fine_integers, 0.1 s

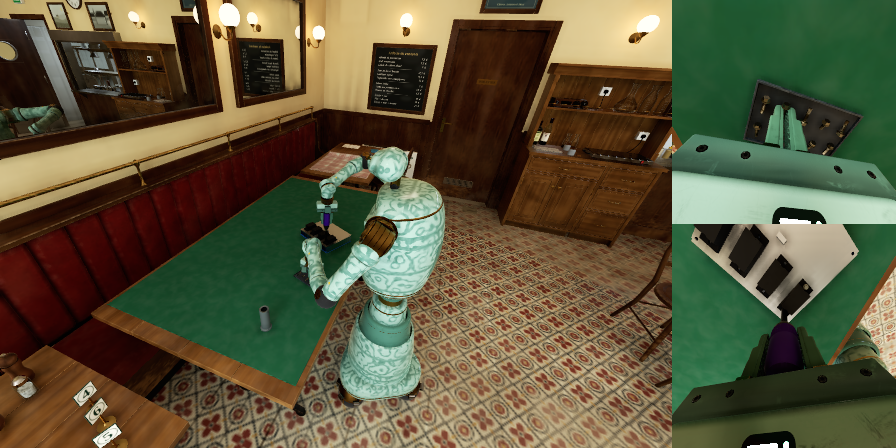R 439 -195 193, 0 0 -100, -87 -50 0, 37. L 387 93 16, 0 0 -100, 98 -19 0, 4. Base. Camera -81 1052 996, 30 -80 -52, -93 -37 4
43861,-19487,19255,27197,-15699,33,3722,38734,9339,1570,-24260,-19945,30,434,0,0,0

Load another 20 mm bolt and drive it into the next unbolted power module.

43782,-19529,18961,27156,-15683,-48,2726,38752,9318,1601,-24255,-19947,21,47,-3,-23,-1
